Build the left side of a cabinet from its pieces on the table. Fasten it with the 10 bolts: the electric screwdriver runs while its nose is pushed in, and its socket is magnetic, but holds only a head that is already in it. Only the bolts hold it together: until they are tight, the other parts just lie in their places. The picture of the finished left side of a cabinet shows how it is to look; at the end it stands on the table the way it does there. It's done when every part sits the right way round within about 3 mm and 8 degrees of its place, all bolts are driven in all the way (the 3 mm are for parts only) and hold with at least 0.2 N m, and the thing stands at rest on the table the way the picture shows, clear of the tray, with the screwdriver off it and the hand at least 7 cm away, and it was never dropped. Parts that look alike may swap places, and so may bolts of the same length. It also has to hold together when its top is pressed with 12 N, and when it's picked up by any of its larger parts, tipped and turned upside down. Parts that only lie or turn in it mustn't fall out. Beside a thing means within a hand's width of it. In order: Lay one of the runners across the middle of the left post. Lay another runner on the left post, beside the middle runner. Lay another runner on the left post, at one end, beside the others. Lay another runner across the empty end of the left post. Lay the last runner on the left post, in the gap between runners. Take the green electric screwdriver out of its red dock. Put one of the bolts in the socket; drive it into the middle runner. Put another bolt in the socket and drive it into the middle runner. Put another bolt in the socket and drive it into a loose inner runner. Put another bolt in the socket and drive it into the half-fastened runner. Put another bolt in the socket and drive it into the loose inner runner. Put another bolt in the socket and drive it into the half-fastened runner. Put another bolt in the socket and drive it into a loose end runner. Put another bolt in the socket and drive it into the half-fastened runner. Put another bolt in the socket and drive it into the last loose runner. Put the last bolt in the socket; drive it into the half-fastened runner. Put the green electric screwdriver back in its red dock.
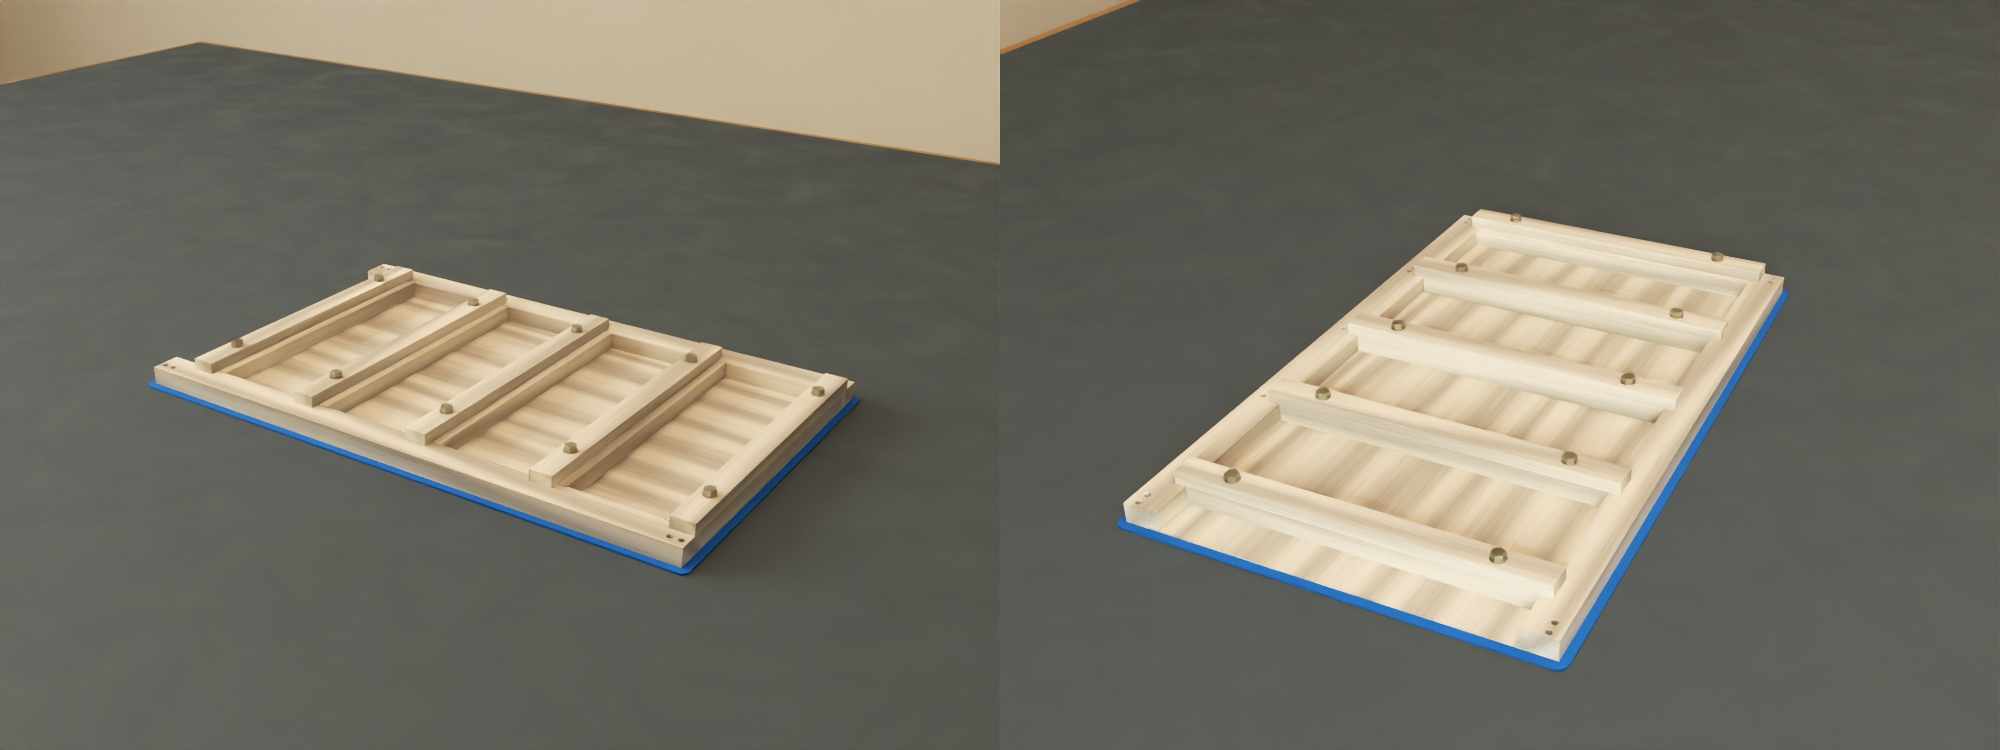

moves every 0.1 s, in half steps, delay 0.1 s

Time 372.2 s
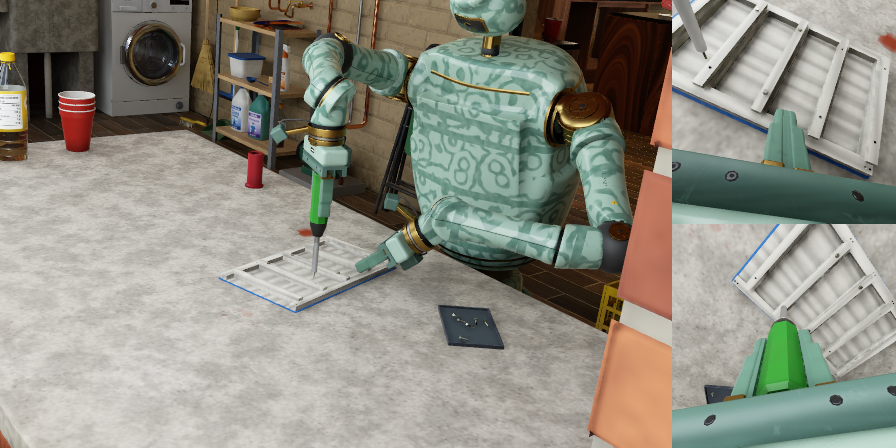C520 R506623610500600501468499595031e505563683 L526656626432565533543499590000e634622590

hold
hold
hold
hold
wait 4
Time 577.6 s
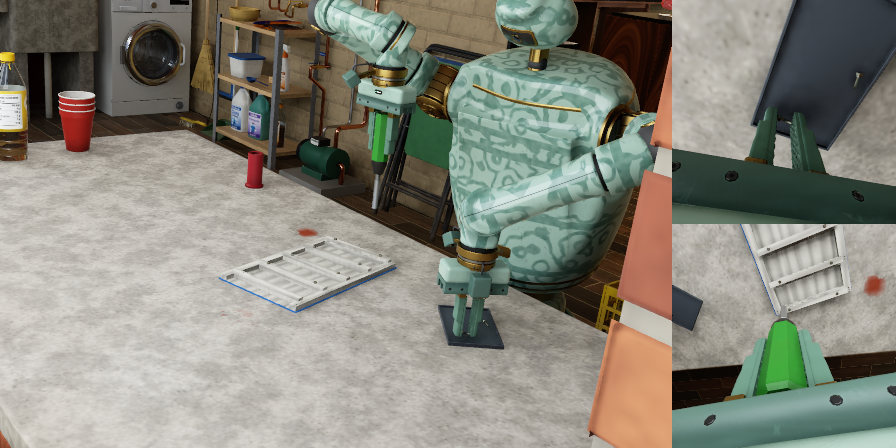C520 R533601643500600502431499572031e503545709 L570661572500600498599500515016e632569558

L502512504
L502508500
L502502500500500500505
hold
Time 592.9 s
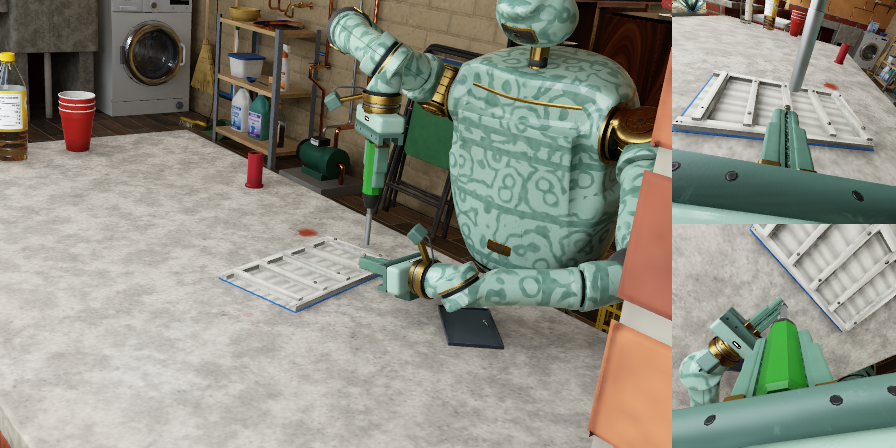C520 R528606605501600501468499595031e513549677 L526644605432516571572499569002e636626570

hold
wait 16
R500502502
R500508502
R498512500
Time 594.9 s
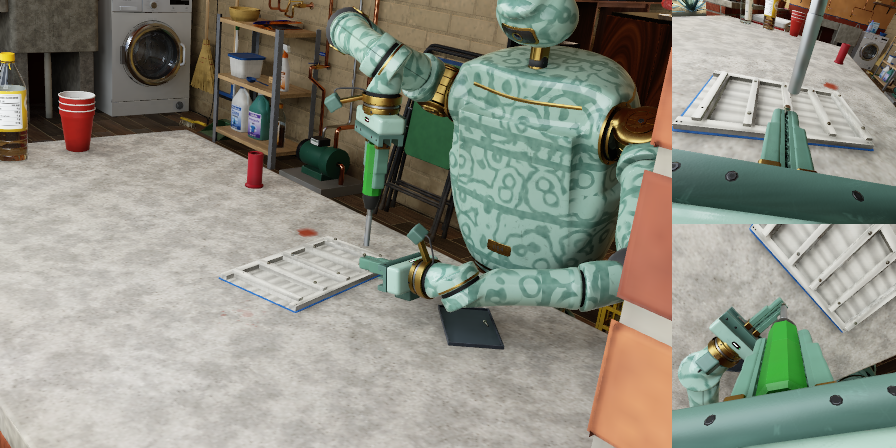C520 R528607605501600501468499595031e513550677 L526644605432516571572499569002e636626570

R498510500
R500504502 L502498500
R502500502
hold
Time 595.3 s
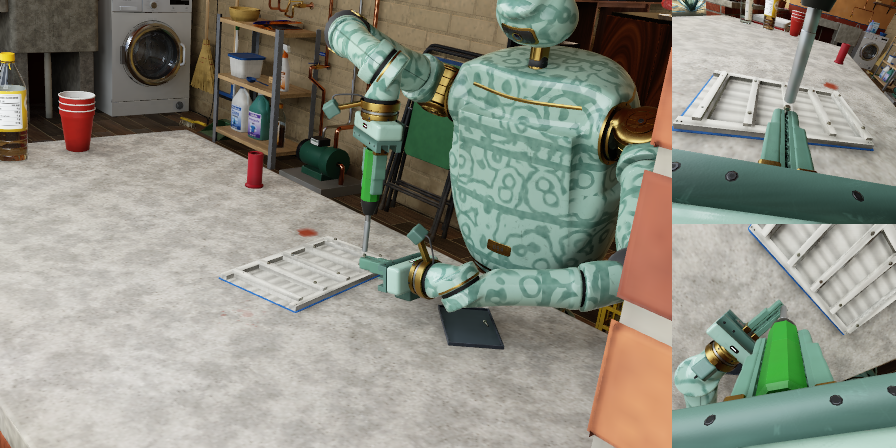C520 R528609605501600501468499595031e512551676 L526644605432516571572499569002e636626569

hold
L500498502
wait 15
R500502502
R502506500
R502506500
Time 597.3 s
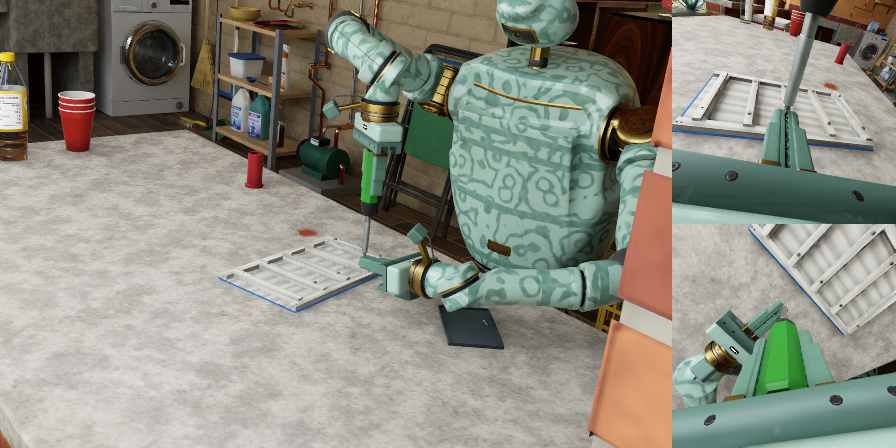C520 R528610605501600501468499595031e512551676 L526644605432516571572499569002e636626569

R502504502
R502506502
hold
hold
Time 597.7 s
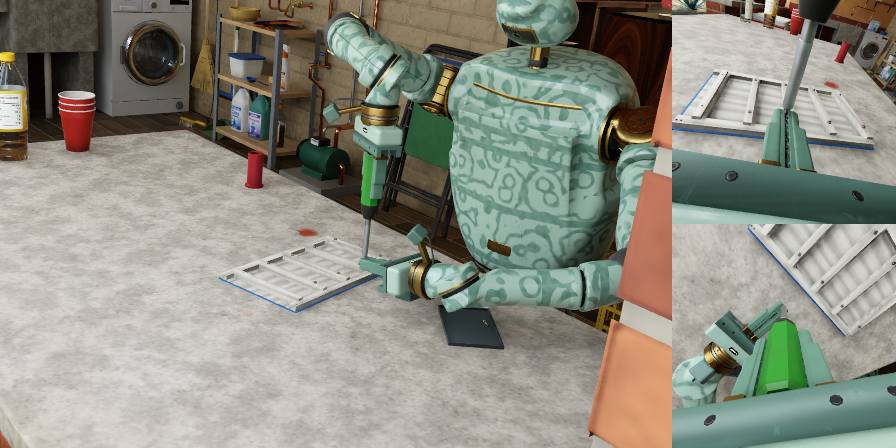C520 R528611605501600501468499595031e512552676 L526645605432517571572499569002e636626569

R500504502
hold
hold
R502504502
hold
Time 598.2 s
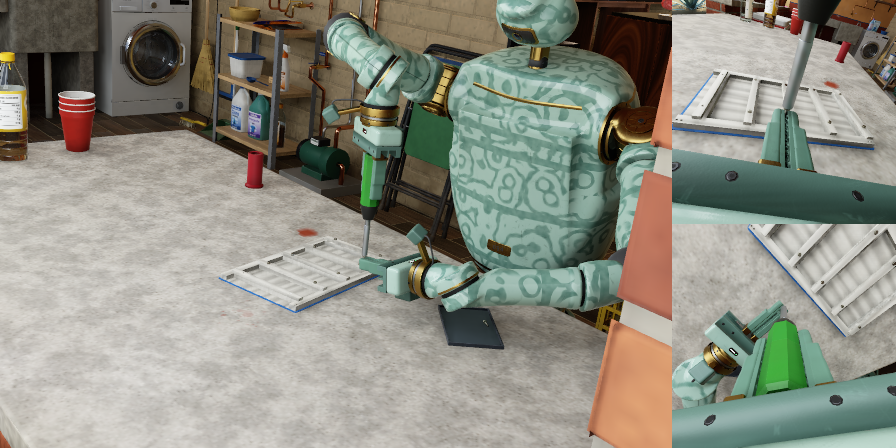C520 R528611605501600501468499595031e512552676 L526645605432517571572499569002e636626569

hold
hold
hold
hold
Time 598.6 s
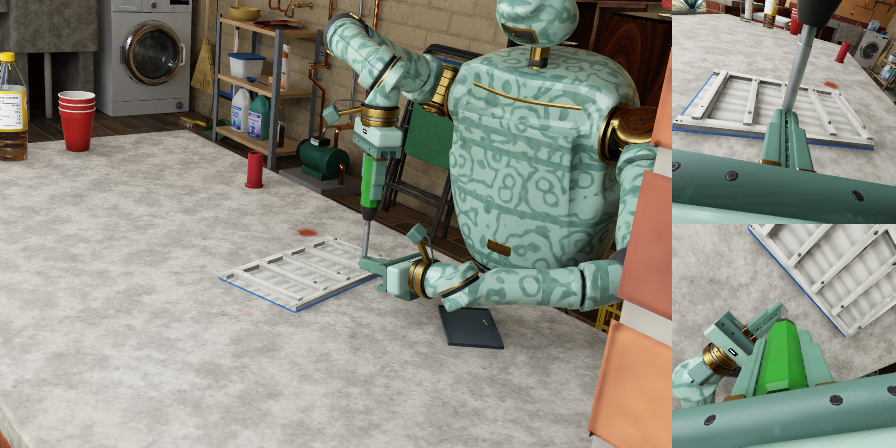C520 R528612605501600501468499595031e512552676 L526645605432517571572499569001e636625569

hold
hold
R500498500
R500490500
R502490502
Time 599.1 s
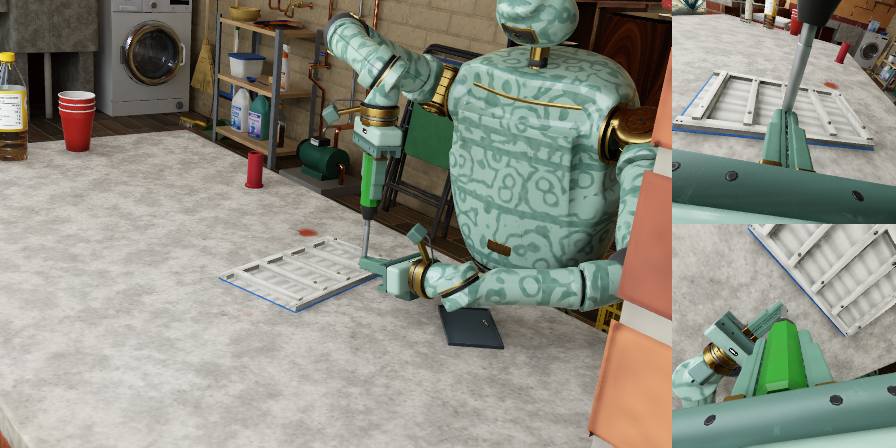C520 R527611605501600502468499595031e512552676 L526644605432516571572499569001e636625569

hold
hold
hold
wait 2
L502502500500500500514
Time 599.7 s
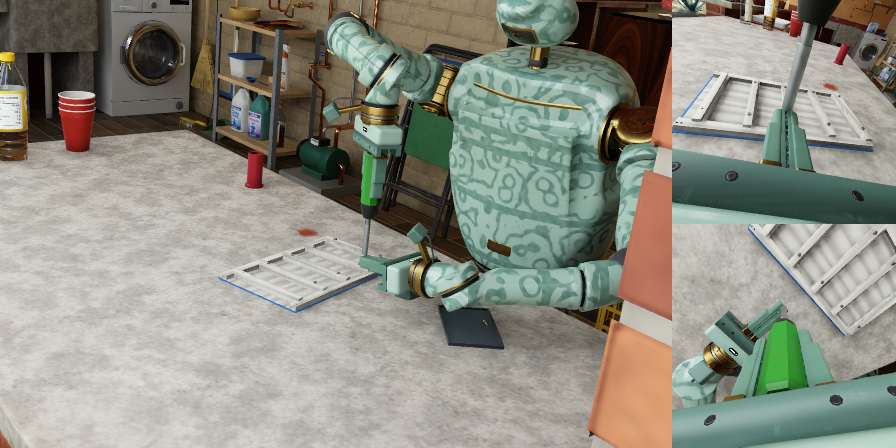C520 R528611605501600501468499595031e512552676 L526644605432516571572499569000e636626569

L502502500500500500511
hold
L500498502
hold
R500496500
